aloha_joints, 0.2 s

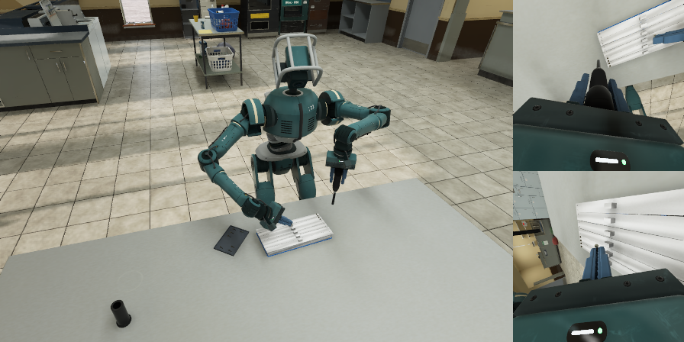R joints 62 53 -79 81 -49 59 -9, 497 -176 75, 1 80 -60, 25 -58 -78, 2. L joints 103 13 -91 75 -78 95 33, 501 21 265, 0 0 -100, -50 -87 0, 35. Torso joints 356. Base. Camera 1366 -572 999, -79 23 -57, 28 96 0
[1.805, 0.221, -1.587, 1.317, -1.359, 1.664, 0.576, 0.31, 1.080, 0.917, -1.378, 1.408, -0.860, 1.023, -0.163, 0.02, 0.356, 0.000, 0.000, 0.000]

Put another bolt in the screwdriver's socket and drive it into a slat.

[1.806, 0.222, -1.586, 1.318, -1.358, 1.665, 0.577, 0.00, 0.960, 0.860, -1.249, 1.392, -0.800, 1.007, -0.604, 0.00, 0.356, 0.000, 0.000, 0.000]
